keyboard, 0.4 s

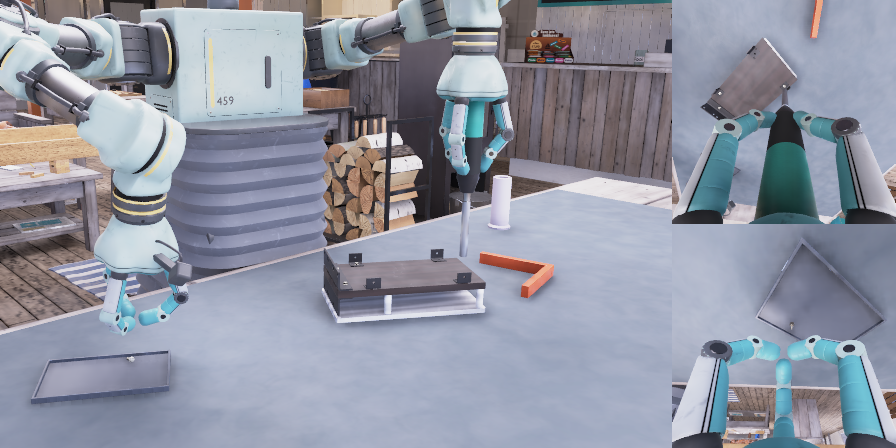R -249 340 768, -16 98 15, -95 -11 -29, 11, tips 0 -13 132, 12 6 132, -12 6 132. L 188 164 936, 1 100 1, 100 -1 -1, 21, tips 0 19 145, 15 -9 145, -17 -9 146. Base. Camera 389, 0 26 96, 100 -1 0

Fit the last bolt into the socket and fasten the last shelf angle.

R> a7 f17 s2 L> x15
